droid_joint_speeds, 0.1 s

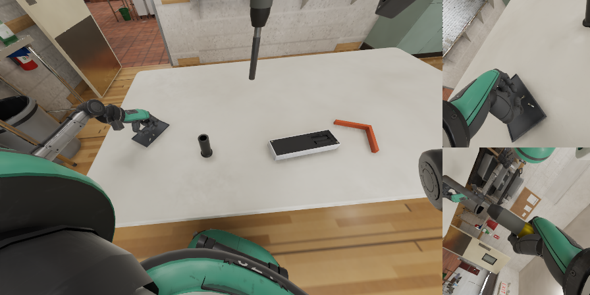R joints 77 13 -31 104 97 -65 -101, 446 120 511, 57 82 -12, -82 56 -4, 0, tips 36 65 102, 20 36 71, 5 35 69, -9 32 64, -22 31 60. L joints -15 57 25 96 81 -57 -34, 440 491 25, 4 -2 -100, -94 34 -4, 4, tips 18 -33 106, 18 -61 108, 6 -44 74, -10 -41 66, -21 -39 59. Torso joints 218. Base. Head 20 46. Camera 141 28 497, 53 24 -81, 34 -94 -5

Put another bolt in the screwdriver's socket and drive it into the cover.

[0.00, 0.00, 0.00, 0.00, 0.00, 0.00, 0.00, 1.00, 0.000, 0.000, 0.000, 0.000, 0.000, 0.000, 0.000, 0.000, 0.000, 0.000, 0.000, 0.000, 0.000, 0.000, 0.000, 0.02, 0.03, -0.05, -0.01, -0.04, 0.00, 0.03, 1.00, 0.005, -0.032, -0.016, 0.010, 0.028, -0.012, 0.000, 0.000, -0.010, 0.000, 0.000, -0.015, -0.002, 0.000, -0.010, 0.000, 0.000, 0.000, 0.00, 0.00, 0.00]
